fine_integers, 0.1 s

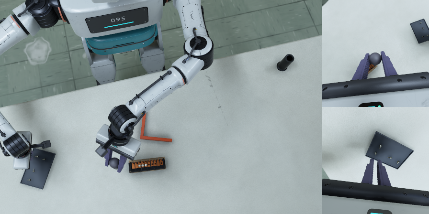R 461 -455 59, -5 -23 -97, 98 -18 0, 11. L 592 -116 230, 34 -28 -90, -63 -78 0, 35. Base. Camera 727 7 1278, -27 7 -96, 22 97 1
46100,-45498,5938,22925,19087,-2741,1147,59246,-11584,22968,27530,-9782,6389,3544,0,0,0

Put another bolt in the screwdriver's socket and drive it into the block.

45747,-46104,4830,22743,18917,-2953,1147,59215,-11561,23111,27531,-9775,6401,2587,-16,0,0
